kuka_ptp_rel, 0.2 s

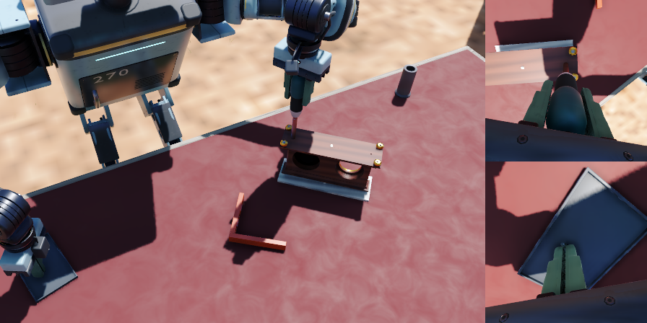R joints 123 64 -102 107 -94 78 162, 492 -355 775, 0 0 -100, -88 48 0, 2. L joints 128 53 -66 106 102 -115 -3, 476 284 1020, 2 -2 -100, -86 -51 -1, 34. Torso joints 320. Base. Camera 1166 -195 1727, -60 30 -74, 44 90 0

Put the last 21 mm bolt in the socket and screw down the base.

R: GRIP(0.0)
L: PTP_REL {A1 0.12, A2 -0.21, A3 -0.05, A4 -0.60, A5 0.10, A6 -0.22, A7 0.31}
L: GRIP(0.0)
